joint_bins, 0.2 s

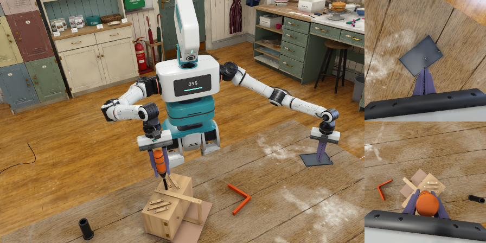R joints 95 39 -74 73 -98 97 -143, 608 -268 1073, 24 4 -97, -7 -100 -6, 37. L joints 45 49 -17 50 -132 95 119, 494 577 816, 2 -3 -100, 66 75 -1, 2. Torso joints 368. Base. Camera 1455 -338 1854, -82 16 -55, 25 97 -8

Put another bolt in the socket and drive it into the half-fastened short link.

130 114 136 116 143 132 144 1 116 131 128 154 141 132 103 0 128 128 128 128
